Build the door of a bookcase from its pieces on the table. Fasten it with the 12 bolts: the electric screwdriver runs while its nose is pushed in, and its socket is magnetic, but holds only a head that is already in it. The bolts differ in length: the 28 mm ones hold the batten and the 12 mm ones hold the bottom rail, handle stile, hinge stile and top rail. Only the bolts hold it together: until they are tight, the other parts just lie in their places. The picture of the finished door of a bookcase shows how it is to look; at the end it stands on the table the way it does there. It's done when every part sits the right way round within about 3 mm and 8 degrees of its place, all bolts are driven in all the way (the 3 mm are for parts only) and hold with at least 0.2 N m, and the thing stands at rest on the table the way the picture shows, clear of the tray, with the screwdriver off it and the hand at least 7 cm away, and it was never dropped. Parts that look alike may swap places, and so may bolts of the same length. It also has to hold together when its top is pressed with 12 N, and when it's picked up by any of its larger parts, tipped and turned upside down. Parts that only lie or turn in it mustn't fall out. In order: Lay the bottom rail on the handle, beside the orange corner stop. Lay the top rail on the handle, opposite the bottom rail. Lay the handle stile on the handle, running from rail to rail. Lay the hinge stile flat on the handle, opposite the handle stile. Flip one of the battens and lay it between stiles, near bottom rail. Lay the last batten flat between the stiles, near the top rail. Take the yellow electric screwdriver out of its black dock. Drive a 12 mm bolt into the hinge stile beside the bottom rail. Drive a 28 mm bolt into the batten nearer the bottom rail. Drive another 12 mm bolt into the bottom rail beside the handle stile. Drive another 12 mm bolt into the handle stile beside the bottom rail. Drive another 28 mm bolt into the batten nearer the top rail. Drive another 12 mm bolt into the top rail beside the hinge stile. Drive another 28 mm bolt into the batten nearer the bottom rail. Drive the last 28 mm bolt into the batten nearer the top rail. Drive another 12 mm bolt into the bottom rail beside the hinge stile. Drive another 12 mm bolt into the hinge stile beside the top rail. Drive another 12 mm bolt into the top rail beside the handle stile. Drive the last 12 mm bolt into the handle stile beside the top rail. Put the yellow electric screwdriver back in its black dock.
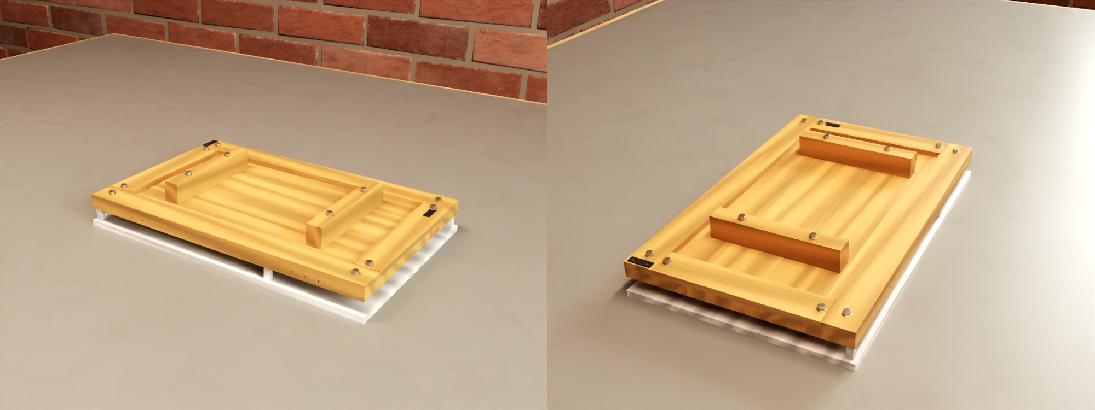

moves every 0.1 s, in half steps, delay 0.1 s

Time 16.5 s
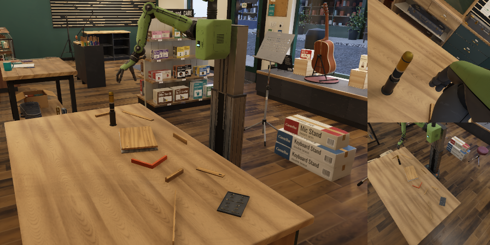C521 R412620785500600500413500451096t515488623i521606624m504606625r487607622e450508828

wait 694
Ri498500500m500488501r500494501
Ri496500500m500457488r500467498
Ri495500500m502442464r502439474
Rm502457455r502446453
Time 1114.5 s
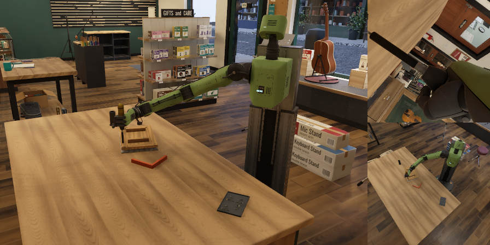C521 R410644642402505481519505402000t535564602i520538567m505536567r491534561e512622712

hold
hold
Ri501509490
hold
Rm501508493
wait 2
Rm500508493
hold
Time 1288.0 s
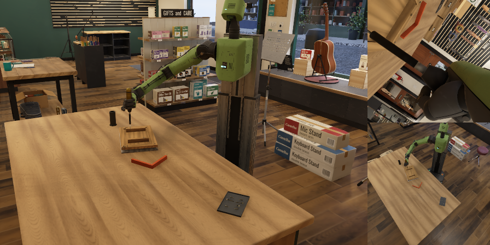C521 R414638692424503435565504424000t535564602i520538567m505537567r491534561e480607792

hold
R500500500r499508494
hold
Ri500509491
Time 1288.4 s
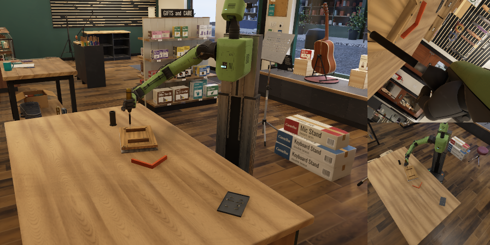C521 R414638692424503436565504424000t535564602i520538567m505537567r491534561e480608792

R502496499499502498500
hold
R503498501
R501500502502500499500r499507493
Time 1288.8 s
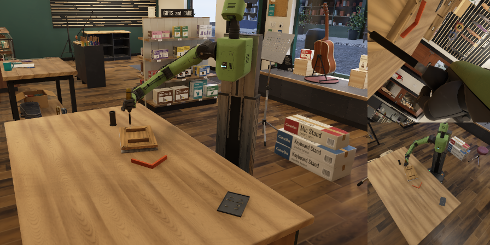C521 R414638692423503436564503423000t535564602i520538567m505537567r491535561e481608792

R500500500
R502502499
R502506499500502500500i501508490
R500508500
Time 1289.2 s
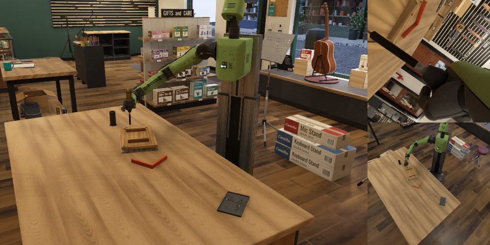C521 R414639693423503436564504423000t535564602i520538567m505537567r490534561e481608792

R500508500502502499500
R500506500501504497500
R501506502m500508493
R501506502i501509490
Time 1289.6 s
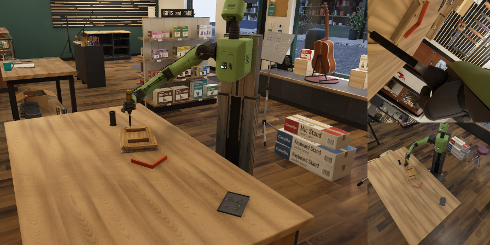C521 R414641693422503438562504422000t535564602i520538567m505537567r490534561e482610791

R501508502502502499500
R500508500502504499500
R500506500
hold
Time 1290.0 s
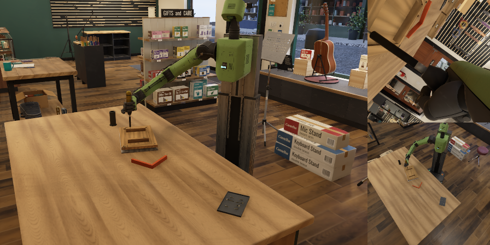C521 R413643693421504439561504421000t535564602i520538567m505537567r490534561e482611791

R503498501
hold
Rr500508494
hold
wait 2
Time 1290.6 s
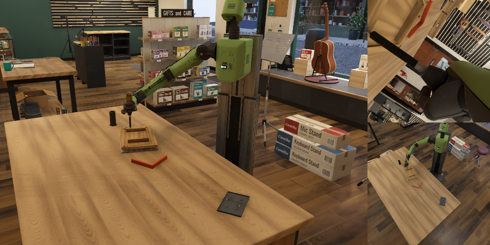C521 R414643693420504440561504420000t535564602i520538567m506537567r491534561e483612791

Ri502509491
Rm500508494
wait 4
Ri501508490
hold
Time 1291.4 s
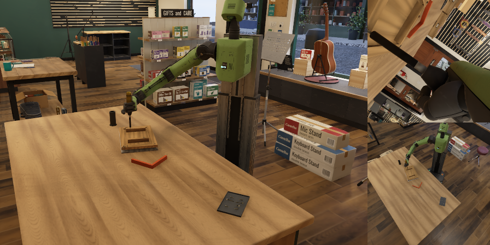C521 R414643693420504440561504420000t535564602i521538567m506537567r491534561e483612791

hold
Ri500509490
hold
Rr499507494
hold
hold
hold
hold
hold
Rm499508493
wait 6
Rm500508494
hold
Ri501508490
hold
Rm501508493
hold
hold
hold
hold
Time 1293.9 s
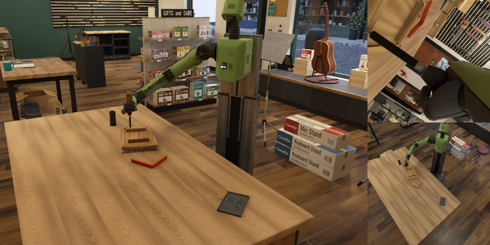C521 R414643693420503440560504420000t535564602i520538567m505537567r490534561e483612791

hold
hold
Rm499508494
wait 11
Rm500508493
hold
hold
Ri502509490
Rr500508493
hold
hold
Ri501509491
Rm500508494
Rr499508494
hold
Ri500509490
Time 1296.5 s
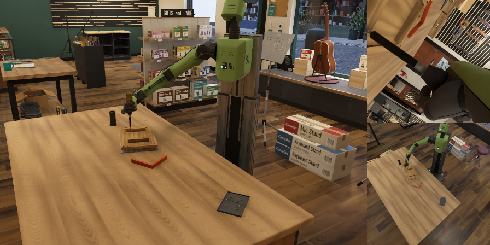C521 R414643693420504440561504421000t535564602i521538567m506537567r491534561e483612791

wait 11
Ri501508490
hold
hold
hold
Rr499507493
hold
hold
hold
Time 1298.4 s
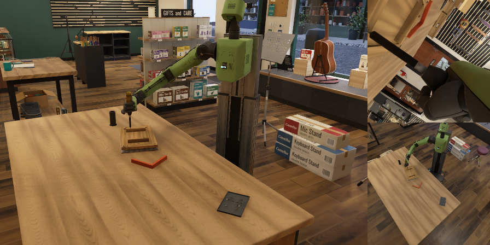C521 R414643693420504440560504420000t535564602i520538567m505537567r490534561e483612791

hold
hold
R502500499502502499500
R500504500502504499500
R500506500502504499500r499508494
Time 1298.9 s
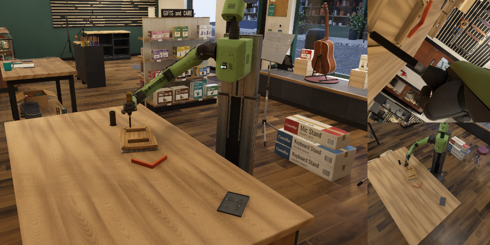C521 R414643693420504440560504420000t535564602i520538567m505537567r490534560e483612791

R500506500500504500500
R500508500
R498508501
hold
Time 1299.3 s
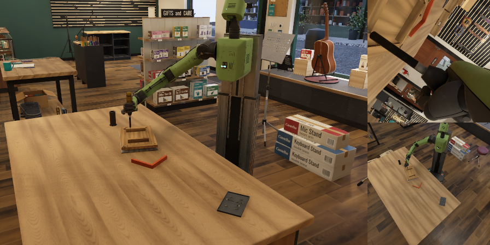C521 R414644693419504442558505419000t535564602i520538567m505537567r490534561e483612791

R498508501500502500500
hold
hold
hold
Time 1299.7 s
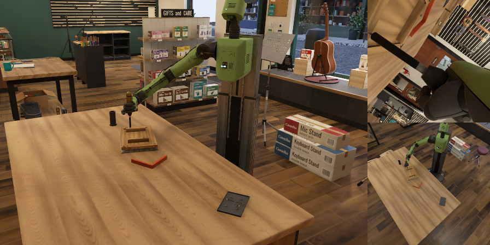C521 R414644693419504442558505419000t535564602i520538567m505537567r490534561e484612791

Ri502509491r500508493
R498508501
hold
hold
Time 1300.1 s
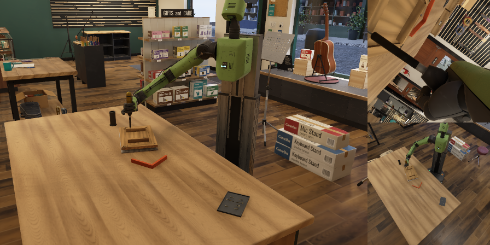C521 R413644693419504442558505419000t535564602i520538567m505537567r491534561e484612791

hold
hold
R498508501i501509491
R498508501500502500500
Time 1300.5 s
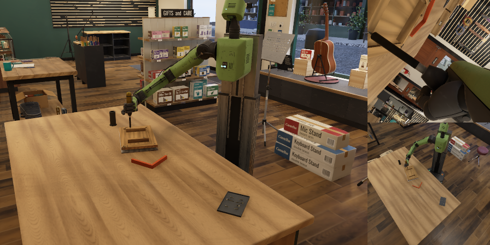C521 R413644693418504442558505419000t535564602i521538567m505537567r491534561e484612791

hold
hold
R500508500
Ri500509490
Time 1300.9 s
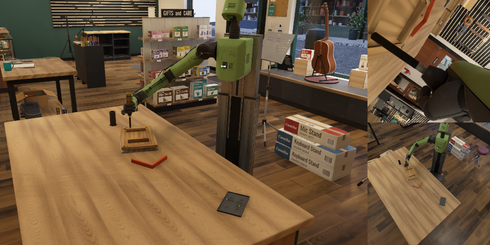C521 R413644693418504443558505418000t535564602i520538567m505537567r491534561e484612791

hold
hold
hold
hold
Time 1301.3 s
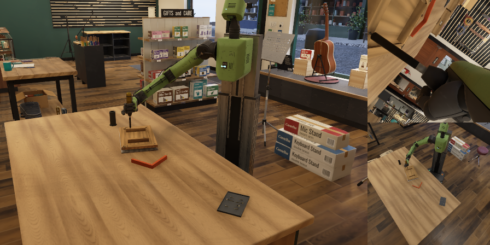C521 R413644693418504443557505418000t535564602i520538567m505537567r491534561e484613791

hold
hold
hold
Ri501509490
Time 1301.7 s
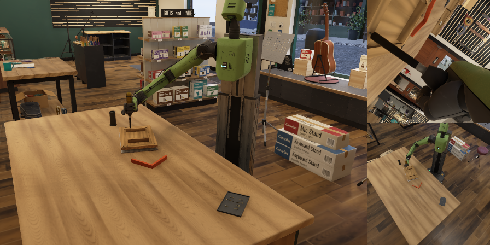C521 R413644693418504443557505418000t535564602i520538567m505537567r491534561e484613791

hold
hold
hold
Ri502508490
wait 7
Ri501509490
hold
Rm501508493
hold
hold
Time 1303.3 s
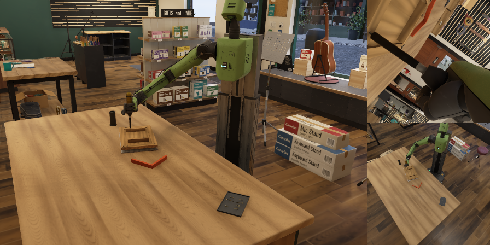C521 R413644693418504443557505418000t535564602i520538567m506537567r491534561e484613791

Ri500509491
Rm500508493r499508494
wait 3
Rm499508493
Ri501509490
hold
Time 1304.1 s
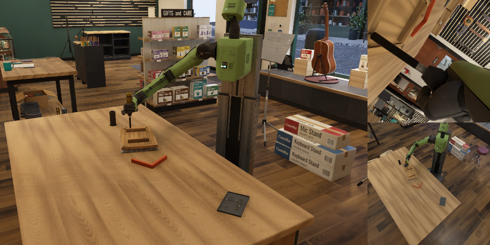C521 R413644693418504443557505418000t535564602i520538567m505537567r490534561e484613791

hold
Rm500508494
hold
hold
Ri502509490
hold
hold
Rm501508493
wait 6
Ri501509490m500508494r500508493
hold
hold
hold
Rm499508493
hold
Ri500509490
hold
hold
R498508501
Rm500508494
hold
hold
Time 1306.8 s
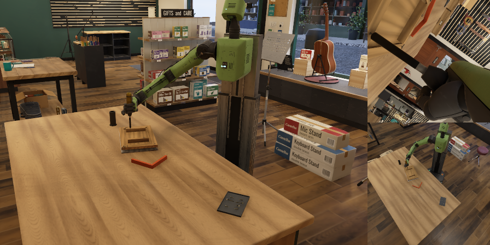C521 R413645693418504443557505418000t535564602i520538567m505537567r491534561e484613790

Ri501509491
hold
R498508501
Ri502509490
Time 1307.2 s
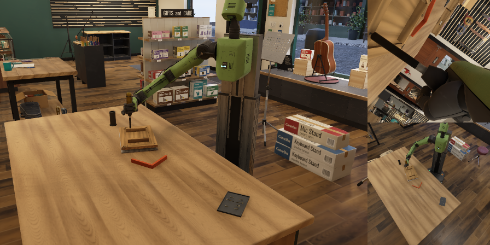C521 R413645693418504443557505418000t535564602i520538567m505537567r491534561e484613790

R497508499500502500500m501508493
hold
hold
R500508500
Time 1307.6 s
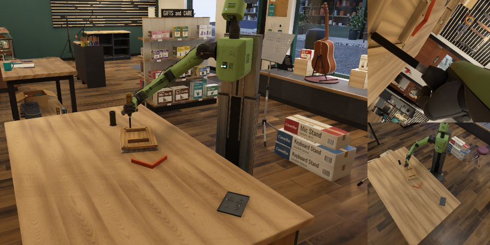C521 R413645693418504443557505418000t535564602i520538567m506537567r491534561e484613790

hold
hold
Rr499508494
R497508499
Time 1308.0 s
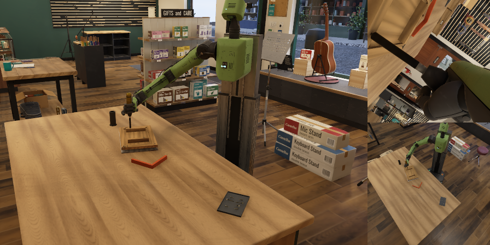C521 R413645693418504443557505418000t535564602i520538567m506537567r491534561e484613790

Ri501509490
R498508501m499508494
R498508501498502501500
hold
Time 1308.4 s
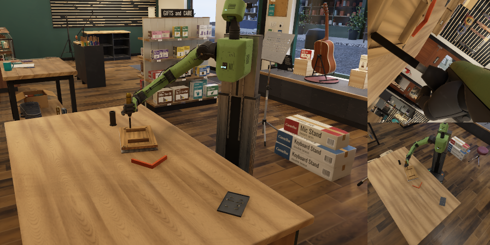C521 R413645693418505443557505418000t535564602i520538567m506537567r490534561e484613791

R500508500
hold
hold
R498508501i500509490r499507493
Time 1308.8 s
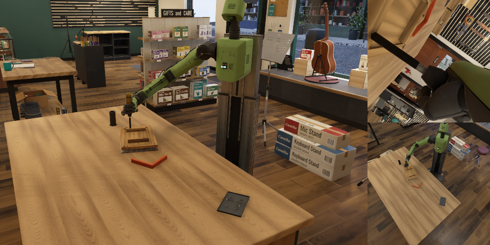C521 R413645693418505443557505418000t535564602i520538567m505537567r490535561e484614790

hold
R498508501
Rm501508493
R498508501
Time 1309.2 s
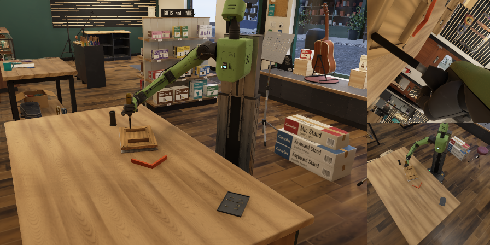C521 R413645693418505443557505418000t535564602i520538567m505537567r490534561e484614790

hold
R498508501i501509491
hold
R498508501498502501500r500508493
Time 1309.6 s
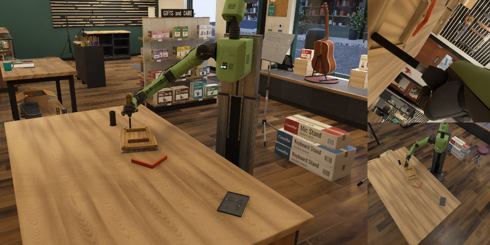C521 R413646693418505443557505418000t535564602i520538567m506537567r490534561e484614790

R498510501i502509490
hold
Rm500508493
R497508499500504500500
